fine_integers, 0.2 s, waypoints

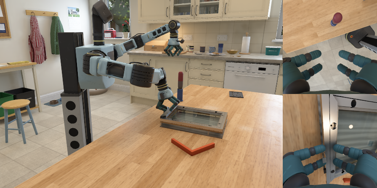R 458 -110 45, 29 -14 -95, 86 -39 32, 15, tips 19 -16 108, 19 15 109, -19 15 109, -19 -16 108. L 514 325 301, 0 0 -100, -76 -64 0, 35, tips 19 26 110, 19 -25 110, -19 -25 110, -19 26 110. Base. Camera 345 -1257 485, -4 96 -28, 100 4 -1
45844,-11047,4463,23932,15509,2484,1451,1850,-1616,10801,1857,1455,10854,-1857,1462,10856,-1857,-1608,10817,51351,32526,30133,28464,-13236,52,3496,1857,2571,11004,1857,-2545,10972,-1857,-2516,10981,-1857,2550,10976,0,0,0

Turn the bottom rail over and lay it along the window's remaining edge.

45862,-11040,4221,23849,15508,2636,113,1850,-1198,10571,1857,487,10100,-1857,496,10107,-1857,-767,10354,51348,32507,30145,28478,-13242,45,3510,1856,2512,11002,1857,-2495,10987,-1857,-2504,10970,-1857,2619,10987,23,-21,8
